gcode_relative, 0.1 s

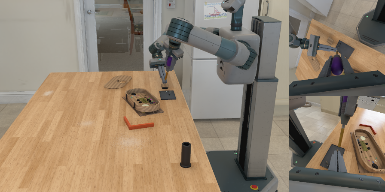R 446 -141 850, -19 72 -67, 97 26 0, 2. L 428 -56 973, 10 -50 -86, -57 68 -46, 34. Base. Camera 646 1947 1562, -3 -93 -36, -100 4 -1

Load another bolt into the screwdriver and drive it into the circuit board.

T1 G91 G1 X0.0 Y0.0 Z0.0 A0.0 B0.0 C0.0 S3.1
T2 G91 G1 X-0.4 Y-1.3 Z-1.0 A0.0 B0.0 C0.0 S24.4
